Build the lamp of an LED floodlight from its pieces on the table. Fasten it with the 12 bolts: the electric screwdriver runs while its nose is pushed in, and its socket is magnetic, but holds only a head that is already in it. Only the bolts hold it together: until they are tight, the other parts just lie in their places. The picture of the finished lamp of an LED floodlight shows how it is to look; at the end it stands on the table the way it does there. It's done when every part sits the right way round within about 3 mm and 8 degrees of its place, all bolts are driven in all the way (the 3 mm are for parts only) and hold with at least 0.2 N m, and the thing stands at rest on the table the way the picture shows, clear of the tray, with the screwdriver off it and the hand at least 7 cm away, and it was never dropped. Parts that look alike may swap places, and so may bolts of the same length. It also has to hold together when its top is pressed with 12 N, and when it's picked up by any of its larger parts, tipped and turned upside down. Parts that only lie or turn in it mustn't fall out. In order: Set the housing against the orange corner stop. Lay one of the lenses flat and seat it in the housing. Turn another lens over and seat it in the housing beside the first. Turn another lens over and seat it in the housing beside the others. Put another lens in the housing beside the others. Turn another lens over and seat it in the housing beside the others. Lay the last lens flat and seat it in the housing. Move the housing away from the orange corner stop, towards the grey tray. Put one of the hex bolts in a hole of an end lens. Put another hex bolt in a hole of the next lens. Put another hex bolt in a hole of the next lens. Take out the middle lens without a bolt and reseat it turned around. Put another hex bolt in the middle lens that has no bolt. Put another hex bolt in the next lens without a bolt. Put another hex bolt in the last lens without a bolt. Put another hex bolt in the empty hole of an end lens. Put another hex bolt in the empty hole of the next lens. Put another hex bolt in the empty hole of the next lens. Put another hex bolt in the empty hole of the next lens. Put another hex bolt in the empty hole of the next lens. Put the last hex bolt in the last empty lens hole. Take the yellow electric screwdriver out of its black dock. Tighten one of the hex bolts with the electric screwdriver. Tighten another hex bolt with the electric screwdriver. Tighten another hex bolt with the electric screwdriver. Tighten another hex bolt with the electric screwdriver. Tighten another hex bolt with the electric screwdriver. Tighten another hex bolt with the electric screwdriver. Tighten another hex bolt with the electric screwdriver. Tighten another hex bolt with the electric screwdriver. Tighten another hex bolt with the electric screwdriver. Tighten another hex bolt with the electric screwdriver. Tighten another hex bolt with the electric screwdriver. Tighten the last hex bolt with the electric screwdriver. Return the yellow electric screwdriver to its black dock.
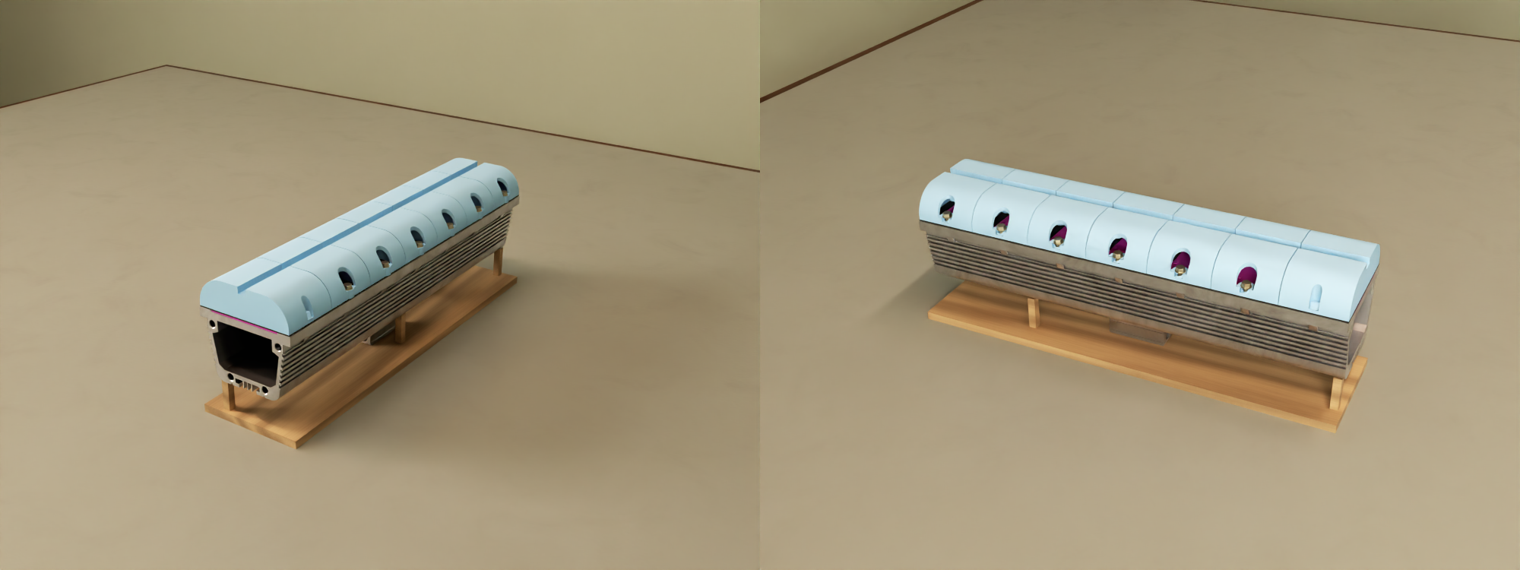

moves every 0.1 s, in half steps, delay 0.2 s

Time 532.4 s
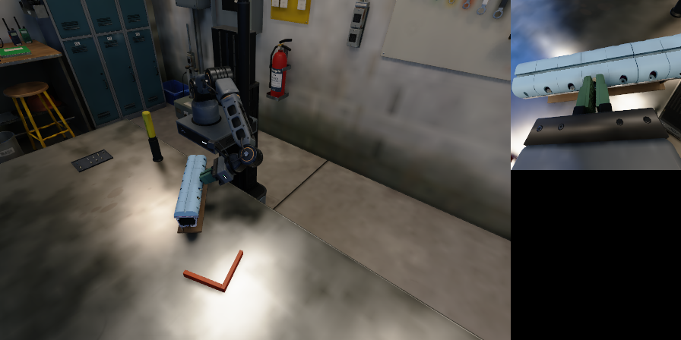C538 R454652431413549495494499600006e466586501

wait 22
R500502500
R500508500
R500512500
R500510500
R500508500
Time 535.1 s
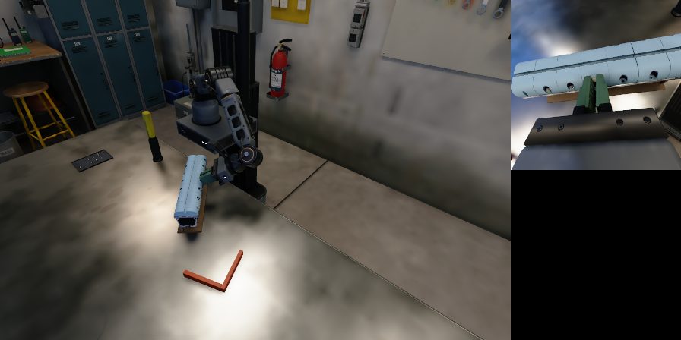C538 R454654431413549495494499600006e467587500

R500506500
R500506500
R500504500
R500504500
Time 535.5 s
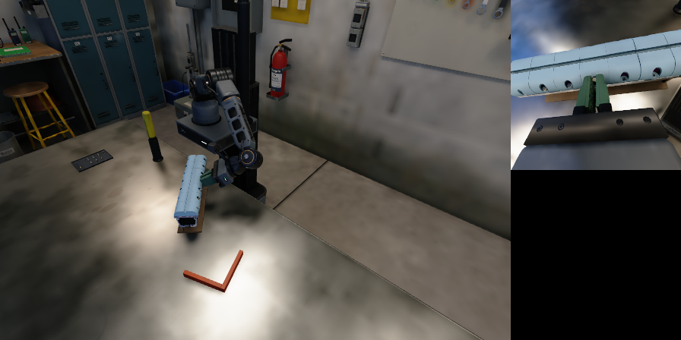C538 R455655431413549495494499600006e467588500

hold
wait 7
R499502502
R501502503
R498502503
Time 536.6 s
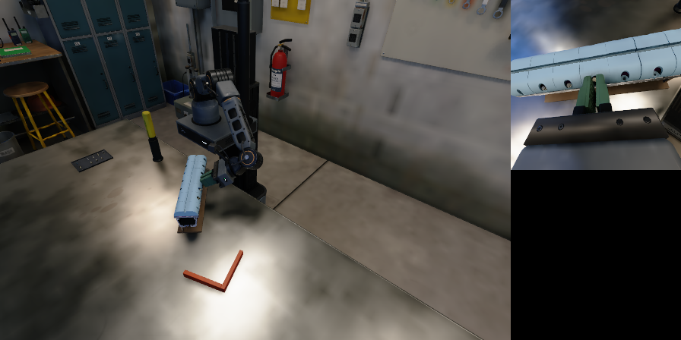C538 R455656431413549495494499600006e467588500

hold
R498498499
hold
R499500497
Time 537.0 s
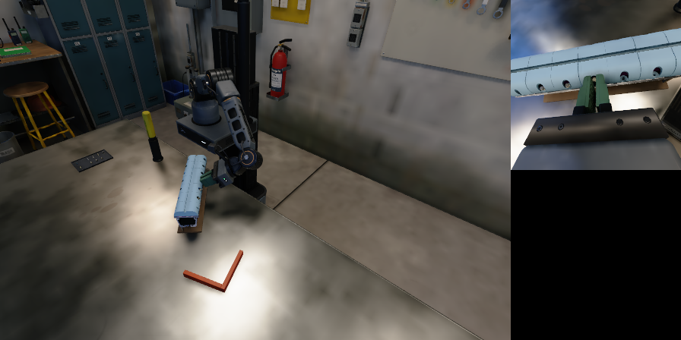C538 R454656431413549495493499600006e467588500

R499500497
hold
R499500497
hold
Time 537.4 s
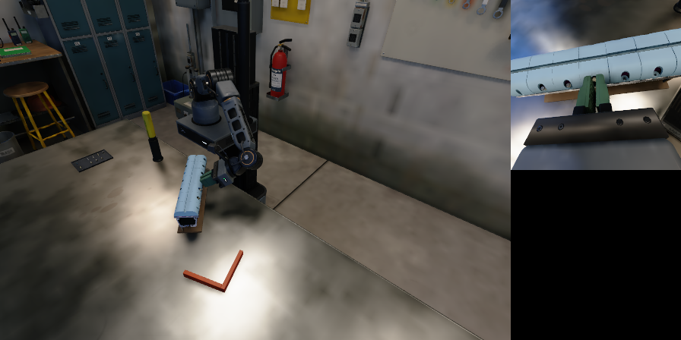C538 R454656431413549495494499600006e467588500

R501500498500500500500
R503500499
hold
R502500501
hold
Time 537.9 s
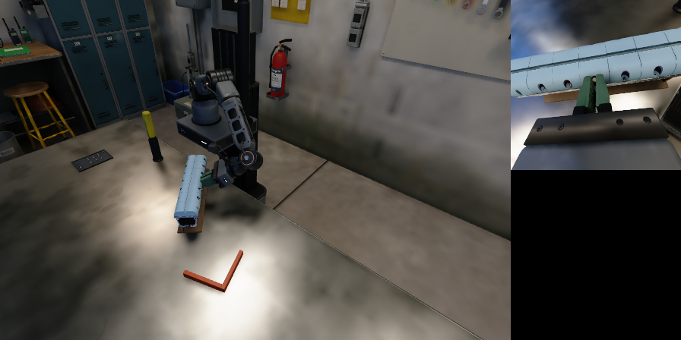C538 R455656431413549496494499600006e467589500

R501500503
hold
R499500502
hold
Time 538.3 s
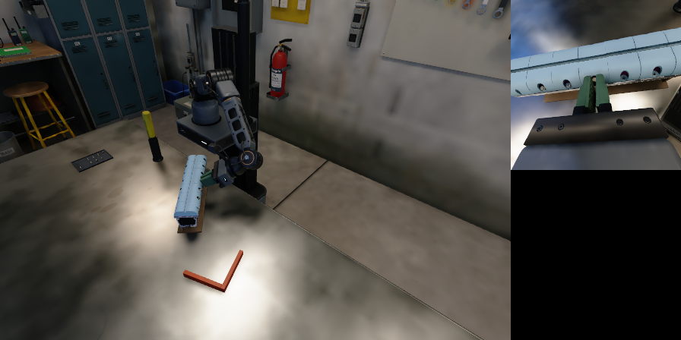C538 R455656431413549495494499600006e467588500

R497500501
hold
R497500498
hold
R501500498
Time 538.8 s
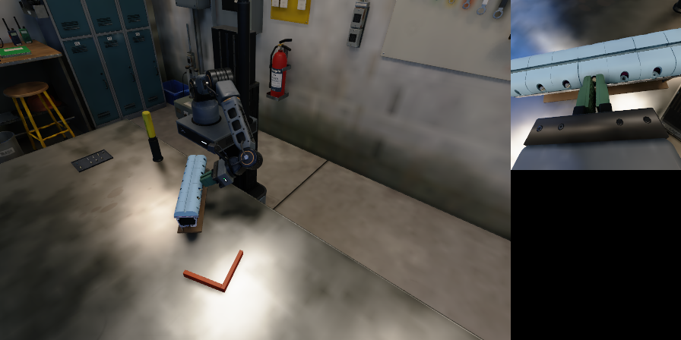C538 R454656431413549495494499600006e467588500

hold
hold
hold
hold
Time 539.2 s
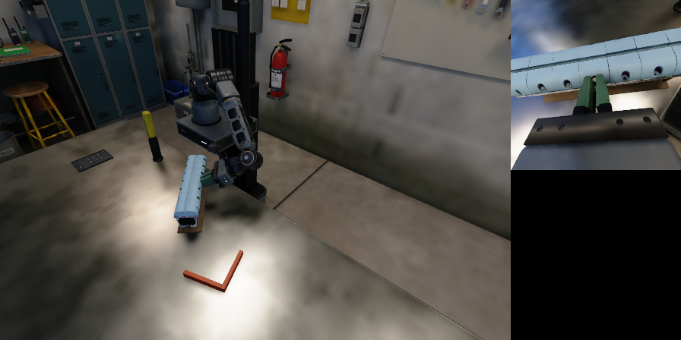C538 R454656431413549495494499600006e467589500

hold
hold
hold
R500500500500500500514
R500500500500500500505
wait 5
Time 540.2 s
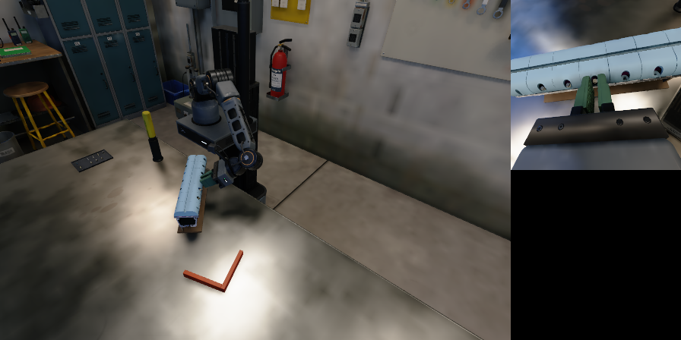C538 R454656431413549495494499600011e467589500

hold
hold
hold
hold
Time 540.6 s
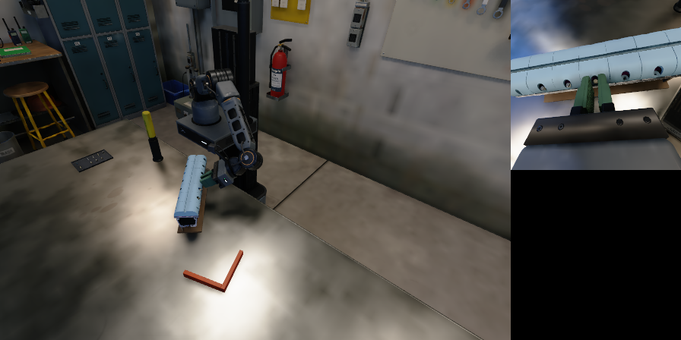C538 R454656431413549495494499600011e467589500

hold
hold
hold
hold
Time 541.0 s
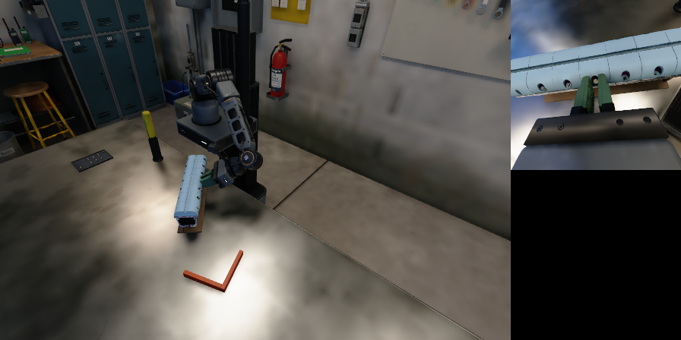C538 R454656431413549495494499600011e467589500

hold
hold
hold
hold
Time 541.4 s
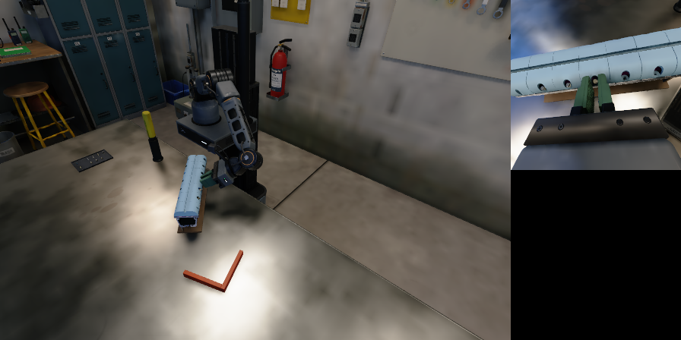C538 R454656431413549495494499600011e467589500

hold
hold
hold
hold
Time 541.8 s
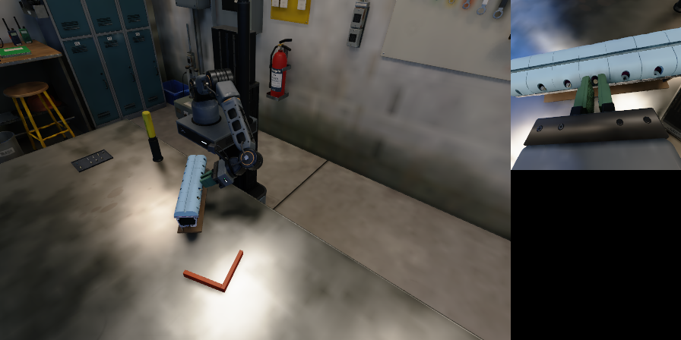C538 R454656431413549495494499600011e467589500

hold
hold
hold
hold
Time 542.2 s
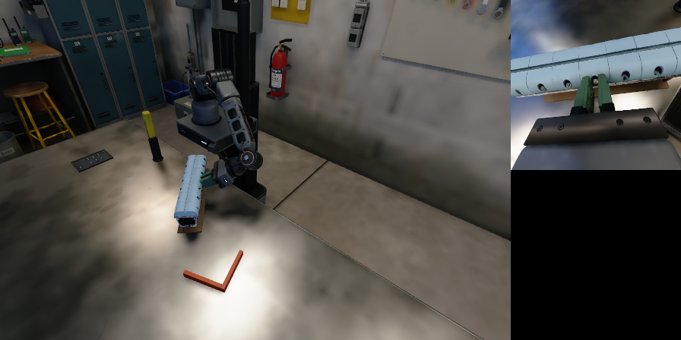C538 R454656431413549495494499600011e467589500

hold
hold
hold
hold
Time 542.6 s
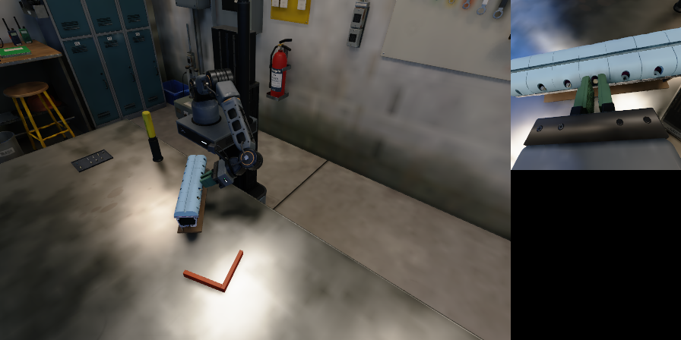C538 R454656431413549495494499600011e467589500

hold
hold
hold
hold
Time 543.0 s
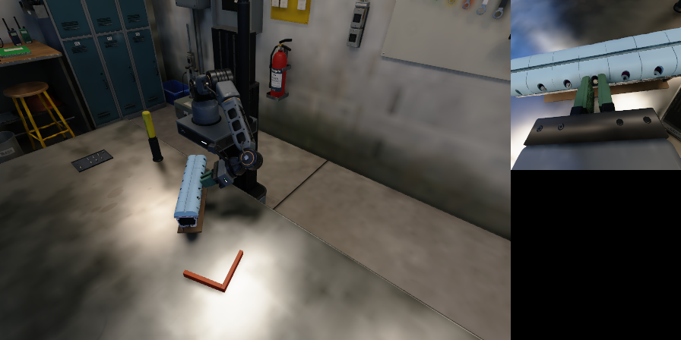C538 R454656431413549495494499600011e467589500

hold
hold
hold
hold
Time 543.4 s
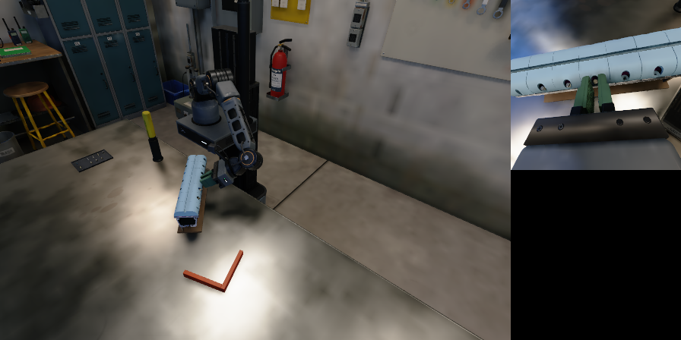C538 R454656431413549495494499600011e467589500

hold
hold
hold
hold
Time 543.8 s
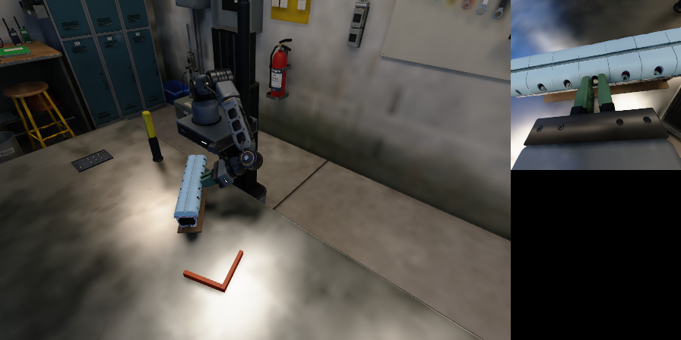C538 R454656431413549495494499600011e467589500

hold
hold
hold
hold
